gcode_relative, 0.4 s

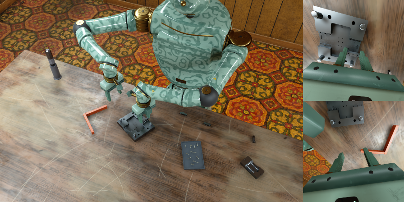R 426 -261 121, 0 0 -100, 94 -34 0, 60. L 445 -87 42, 0 0 -100, -89 45 0, 38. Base. Camera 1243 336 1279, -57 -27 -77, -41 91 -2

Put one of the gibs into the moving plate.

T2 G91 G1 X1.2 Y-3.0 Z-6.3 A0.2 B-0.4 C0.5 S27.6
